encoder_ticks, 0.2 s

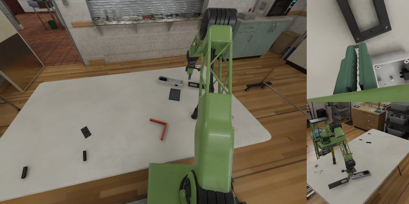R joints 6 52 85 -10 46 109, 963 -128 49, -5 -11 -99, -95 32 1, 6. Torso joints 587. Base. Head 2 48. Camera 19 197 747, 67 2 -74, 3 -100 0
2119,2641,3015,1936,2568,3290,6,587,0,0,2048,2070,2593

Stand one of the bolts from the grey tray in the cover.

2118,2646,3017,1934,2561,3293,0,587,0,0,2048,2070,2593
